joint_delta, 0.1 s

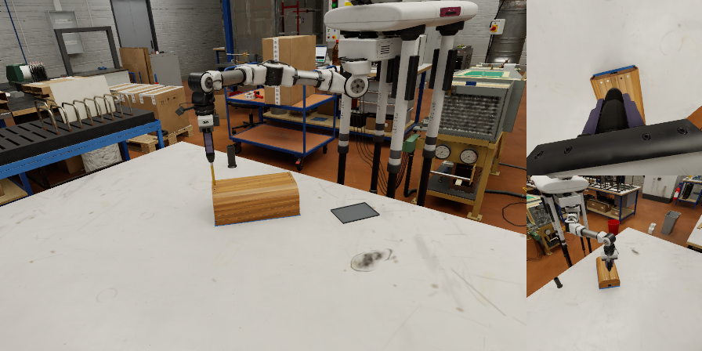R joints 28 101 -95 51 -78 94 47, 912 -22 267, 0 -1 -100, -40 -91 1, 31. Torso joints 675. Base. Camera 1323 1011 661, -47 -77 -42, -84 54 -5

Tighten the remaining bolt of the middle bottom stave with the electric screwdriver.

R503500501506500497503469
